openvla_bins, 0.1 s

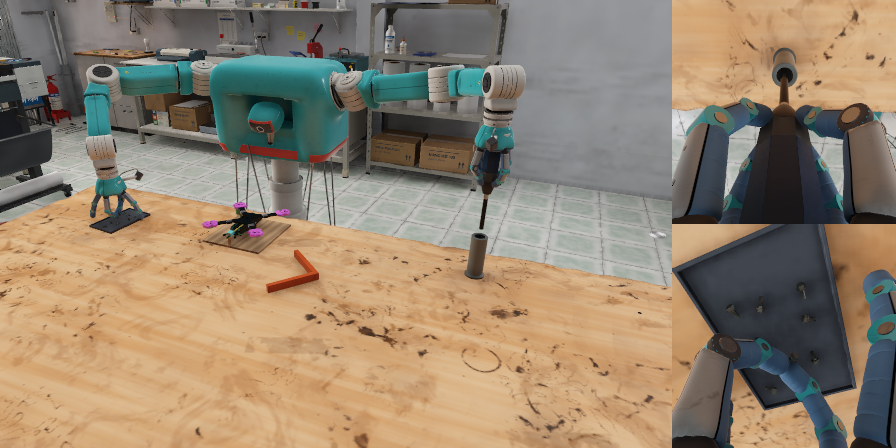R -668 -27 1449, 0 90 44, -6 44 -90, 0, tips 0 -5 110, 75 0 122, 0 6 111, -76 0 122. L 347 -102 1077, 0 90 44, -92 18 -36, 28, tips 0 21 122, 21 0 122, 0 -21 122, -20 0 122. Base. Camera 635, 0 -90 -44

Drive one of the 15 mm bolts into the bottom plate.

129 125 126 127 129 128 0 128 128 128 128 128 128 128 128 128 128 128 128 125 127 129 129 130 130 26 128 128 128 128 128 128 128 128 128 128 128 128 128 128 128
